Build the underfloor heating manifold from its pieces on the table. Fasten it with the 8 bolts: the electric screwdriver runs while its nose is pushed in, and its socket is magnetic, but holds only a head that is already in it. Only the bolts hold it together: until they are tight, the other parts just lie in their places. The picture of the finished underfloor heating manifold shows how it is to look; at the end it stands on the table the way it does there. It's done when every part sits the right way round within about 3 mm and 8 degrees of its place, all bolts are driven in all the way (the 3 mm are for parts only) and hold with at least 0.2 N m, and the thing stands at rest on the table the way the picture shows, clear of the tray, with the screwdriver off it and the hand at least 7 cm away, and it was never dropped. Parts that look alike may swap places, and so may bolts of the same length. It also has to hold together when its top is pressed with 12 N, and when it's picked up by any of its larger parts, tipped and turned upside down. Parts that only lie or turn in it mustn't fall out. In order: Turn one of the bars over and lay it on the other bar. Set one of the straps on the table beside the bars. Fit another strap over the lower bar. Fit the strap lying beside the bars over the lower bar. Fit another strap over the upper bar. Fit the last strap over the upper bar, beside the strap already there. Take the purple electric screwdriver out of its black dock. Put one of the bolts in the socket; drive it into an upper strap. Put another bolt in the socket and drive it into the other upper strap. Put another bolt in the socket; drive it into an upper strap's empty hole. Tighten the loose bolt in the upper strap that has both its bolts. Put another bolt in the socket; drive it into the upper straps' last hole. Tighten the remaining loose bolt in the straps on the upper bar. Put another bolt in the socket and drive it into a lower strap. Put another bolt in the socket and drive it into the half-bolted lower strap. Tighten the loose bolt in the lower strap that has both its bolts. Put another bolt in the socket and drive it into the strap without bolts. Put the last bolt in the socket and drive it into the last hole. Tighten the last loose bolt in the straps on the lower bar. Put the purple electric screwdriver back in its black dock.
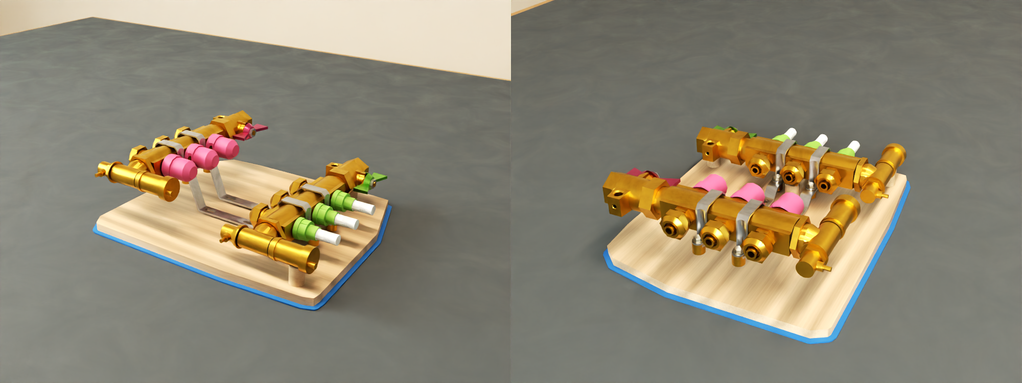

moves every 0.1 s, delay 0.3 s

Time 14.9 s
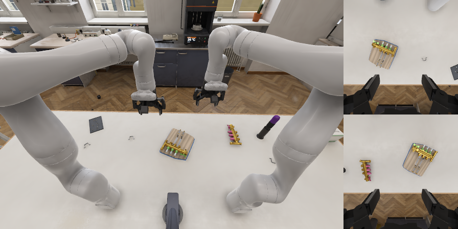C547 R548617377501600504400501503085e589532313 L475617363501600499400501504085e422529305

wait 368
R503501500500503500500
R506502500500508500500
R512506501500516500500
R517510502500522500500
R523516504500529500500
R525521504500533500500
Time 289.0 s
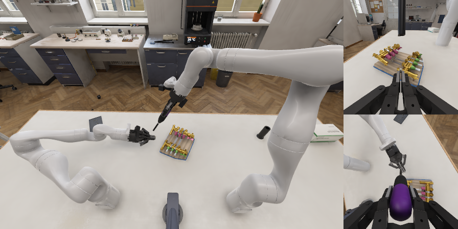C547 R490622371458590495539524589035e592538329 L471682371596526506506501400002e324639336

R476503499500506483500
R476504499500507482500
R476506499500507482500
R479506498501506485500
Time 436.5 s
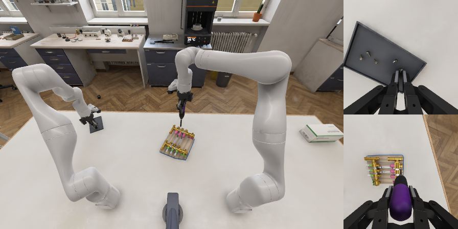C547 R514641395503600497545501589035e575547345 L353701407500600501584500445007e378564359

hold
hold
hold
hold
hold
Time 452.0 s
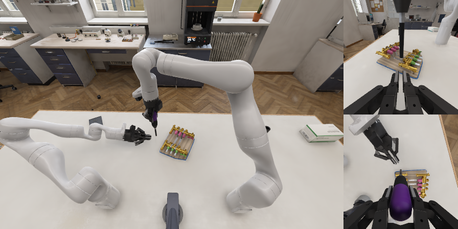C547 R474633372503600497549501587035e549551341 L462682372596528506506501400007e327615338

R549504514500498500500 L453500518498500516500
R549511513 L453501519498500516500e530449501
R548515513500499499500 L453501520498500517500
R541519511499499499500 L452502521498500517500
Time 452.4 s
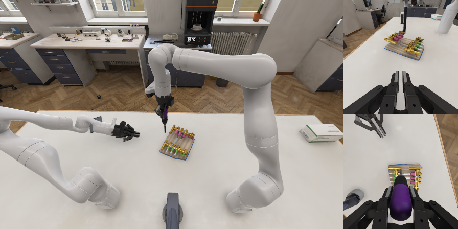C547 R490631376503600497547501588035e562545338 L442682378589544506507500400007e332590332

R532519509 L452503522498500517500
R521517505500499500500 L451504521498500518500
R513511503 L452504521498500518500
R505505501 L451504521498500518500
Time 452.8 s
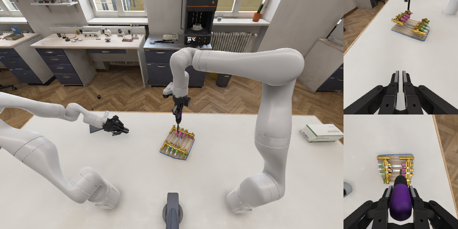C547 R510638381503600497545501589035e574542336 L421683386576564505508499400007e344572332

L451505521498500518500
L451505521499499518500
L453505521499499518500
L453505521498499519500
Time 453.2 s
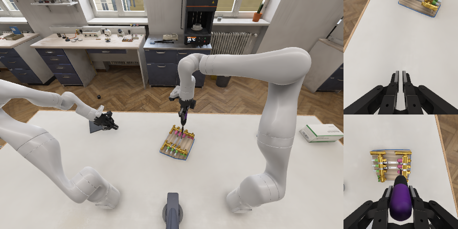C547 R517644383503600497544501590035e578542336 L400685395558581504508499400007e354564336

L453506521498499519500
L452508522499499519500
L453511522499500518500
L460513519499500516500
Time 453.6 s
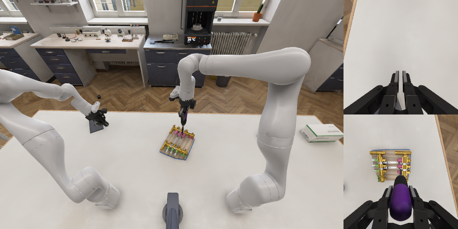C547 R517644383503600497544501590035e578542336 L380687404535594502510499401007e362561342

L467514516499499514500
L477512511500499510500
L486509507500500507500
L493506503
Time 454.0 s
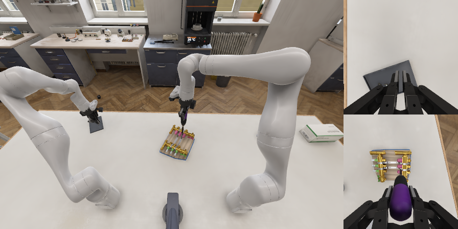C547 R517644383503600497544501590035e578542336 L360691412512599501511500401007e368564351

hold
hold
hold
hold
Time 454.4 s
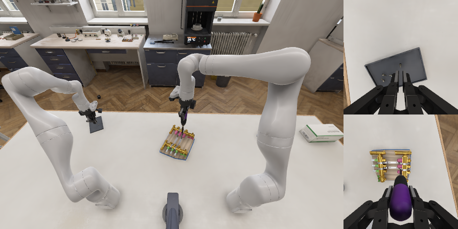C547 R517644383503600497544501590035e578542336 L353694416502600501512500401007e370566355

L500500500
hold
hold
hold
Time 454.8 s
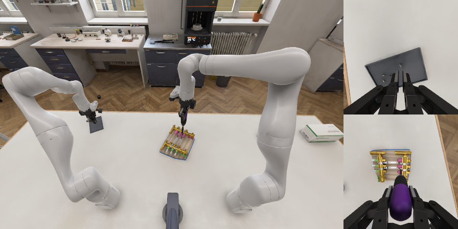C547 R517644383503600497544501590035e578542336 L353695416501600501512501401007e371566356

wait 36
R500500500
R501502500
R501504500
R501507501e502503505
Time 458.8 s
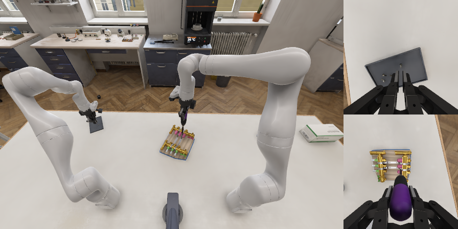C547 R517644383503600497544501590035e578542336 L353695416501600501512501401007e371566356

R501508501
R502507501
R500505501
R500504500
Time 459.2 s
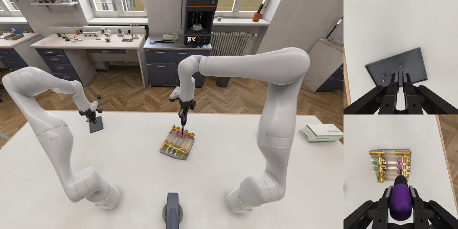C547 R517646383503600497544501590035e578542337 L353695416501600501512501401007e371566356

R500503500
hold
R499500500
hold
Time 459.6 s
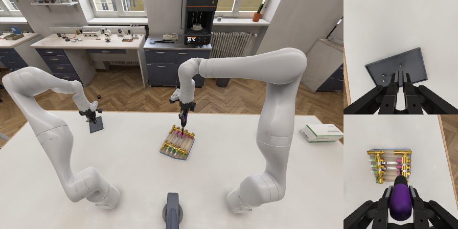C547 R517649383503600497544502590035e578543339 L353695416501600501512501401007e371566356

R500499500
hold
hold
hold
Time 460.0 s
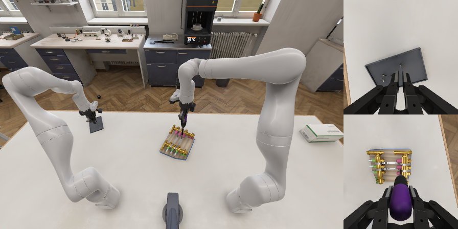C547 R517650383503600497544502590035e578543339 L353695416501600501512501401007e371566356

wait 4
R500500499
R500502499
R500502500
R500501500
R500501500
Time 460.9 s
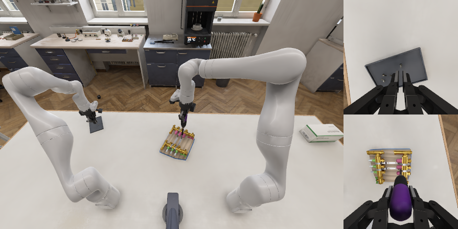C547 R517650383503600497544501590035e578543339 L353695416501600501512501401007e371566356

hold
hold
hold
hold
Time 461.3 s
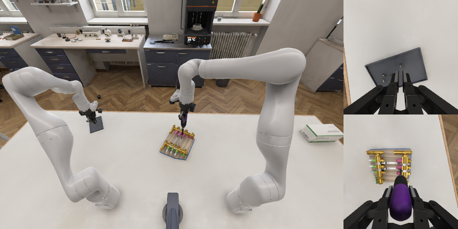C547 R517650383503600497544501590035e578543339 L353695416501600501512501401007e371566356

hold
hold
R500502499
R501504499
R501505499
R501505500
R501505499
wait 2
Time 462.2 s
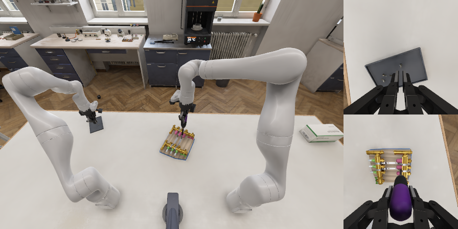C547 R517651383503600497544501590035e578543339 L353695416501600501512501401007e371566356

hold
hold
R501505499
hold
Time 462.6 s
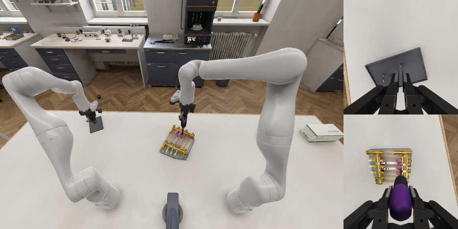C547 R517651383503600497544501590035e578543339 L353695416501600501512501401007e371566356

hold
hold
R501505500
hold
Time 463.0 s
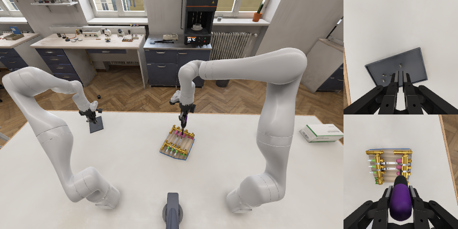C547 R517651383503600498544501590035e578543339 L353695416501600501512501401007e371566356

hold
hold
hold
hold
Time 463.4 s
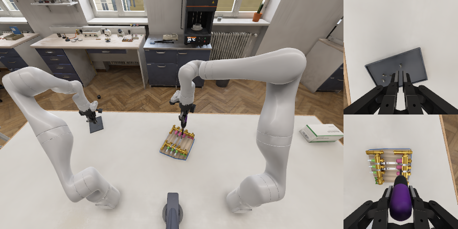C547 R517651383503600497544501590035e578543339 L353695416501600501512501401007e371566356

hold
hold
hold
R501505499
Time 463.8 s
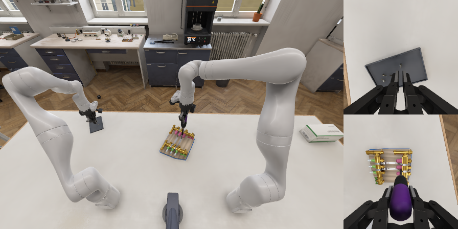C547 R517651383503600497544501590035e578543339 L353695416501600501512501401007e371566356

hold
hold
hold
R500504500
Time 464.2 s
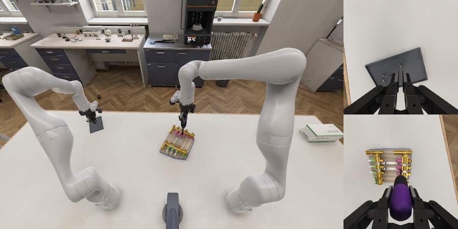C547 R517652383503600497544501590035e578543339 L353695416501600501512501401007e371566356

hold
hold
hold
R501504499
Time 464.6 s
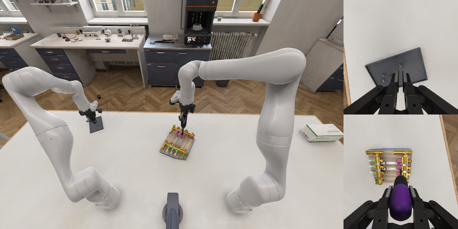C547 R517652383503600497544501590035e578543339 L353695416501600501512501401007e371566356

hold
hold
hold
R501502500
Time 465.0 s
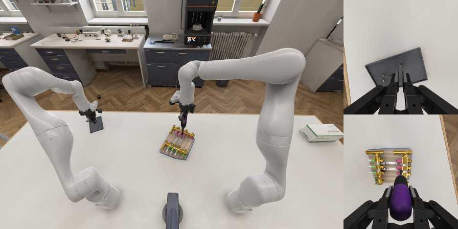C547 R517652383503600497544501590035e578543339 L353695416501600501512501401007e371566356

R501500500
R500499500
R500499500
hold
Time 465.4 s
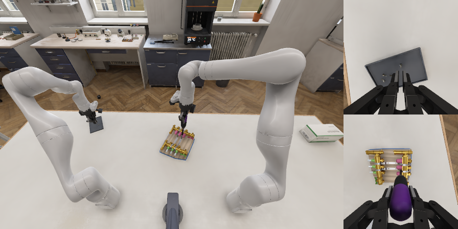C547 R517651383503600497544501590035e578543339 L353695416501600501512501401007e371566356

R500500500
hold
hold
hold
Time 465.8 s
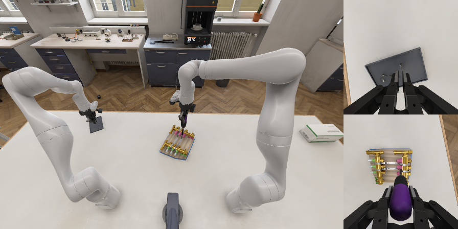C547 R517651383503600497544501590035e578543339 L353695416501600501512501401007e371566356

hold
hold
hold
hold
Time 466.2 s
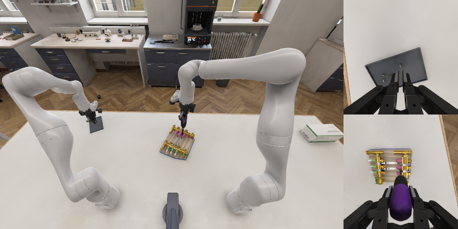C547 R517651383503600497544501590035e578543339 L353695416501600501512501401007e371566356

R500499500
R500498500
R500494500
R500489501
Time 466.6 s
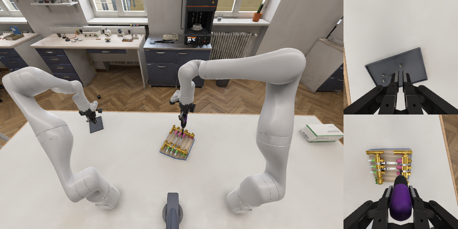C547 R517651383503600497544501590035e578543339 L353695416501600501512501401007e371566356

R501483502
R502484505
R504486510
R507490514
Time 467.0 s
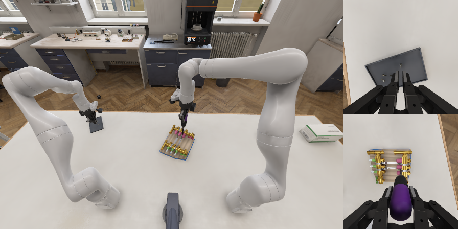C547 R517648383503600497544501590035e578543338 L353695416501600501512501401007e371566356

R508495515
R508499515
R505500511
R502500506
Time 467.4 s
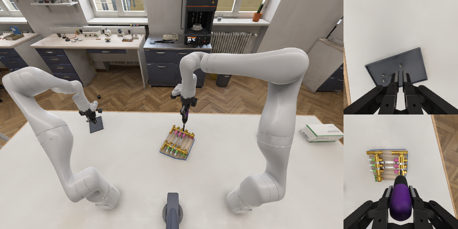C547 R519643387503600497544502590035e579543338 L353695416501600501512501401007e371566356

hold
hold
hold
hold
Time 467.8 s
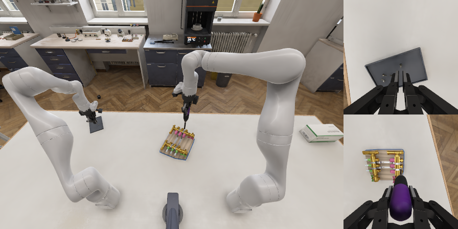C547 R521644391503600497544502590035e580544341 L353695416501600501512501401007e371566356

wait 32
R500500500
R500503500
R500506500
R501510500
R501511500
R501510500
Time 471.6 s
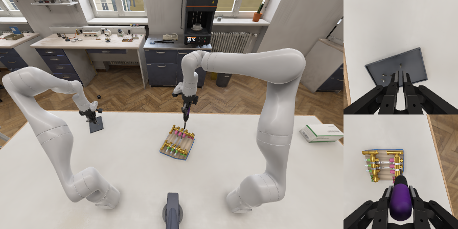C547 R521644391503600497544501590035e580544341 L353695416501600501512501401007e371566356

R500507500
R500505500
R500504499
R501505499
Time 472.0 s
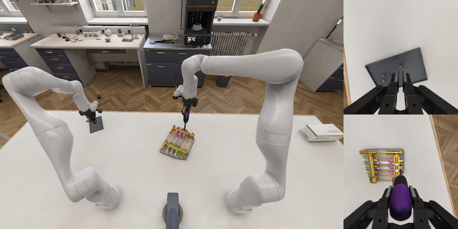C547 R521649391503600497544501590035e579545342 L353695416501600501512501401007e371566356

R501505499
hold
R501505500
hold
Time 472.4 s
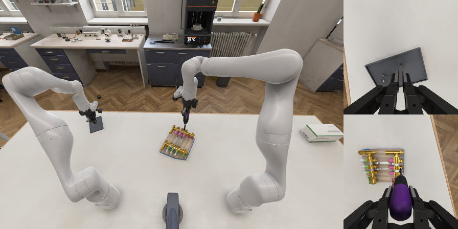C547 R521650391503600497544501590035e579545342 L353695416501600501512501401007e371566356

R501503499
R501504499
hold
hold
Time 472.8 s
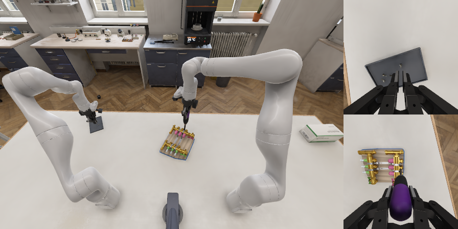C547 R521651391503600497544502590035e579545343 L353695416501600501512501401007e371566356

hold
R501505499
hold
hold
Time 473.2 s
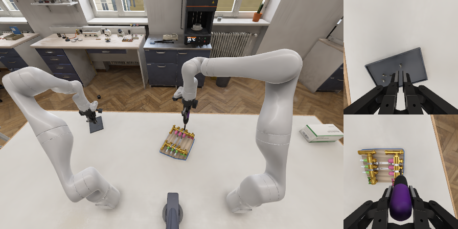C547 R522651391503600497544501590035e580545343 L353695416501600501512501401007e371566356

R501504499
hold
hold
R501505499
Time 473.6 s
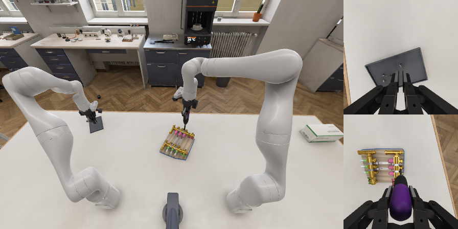C547 R522651391503600497544501590035e580545343 L353695416501600501512501401007e371566356

hold
hold
hold
R501505499
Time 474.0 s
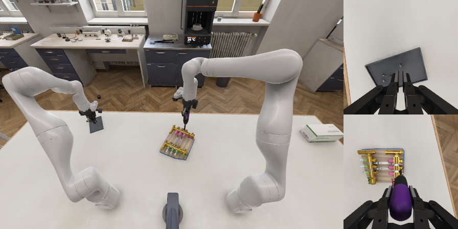C547 R522652391503600497544501590035e580545343 L353695416501600501512501401007e371566356

hold
R500503500
R500501500
R500500500
R501499500
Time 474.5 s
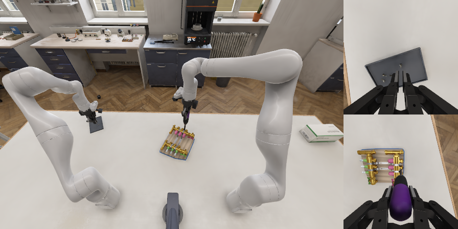C547 R522652391503600497544501590035e580545343 L353695416501600501512501401007e371566356

hold
hold
hold
hold
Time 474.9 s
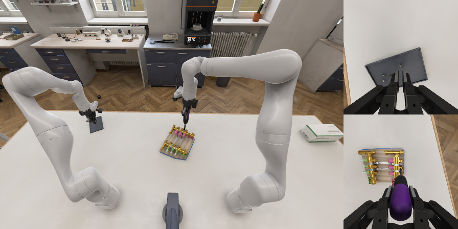C547 R522651392503600497544502590035e579546343 L353695416501600501512501401007e371566356

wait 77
R500500500 L500501500
R500499500 L499503500
R500496499 L499507500500501500500
R499492499 L498509500
R499486499 L499510500500501500500
R499482500 L499510500500501500500
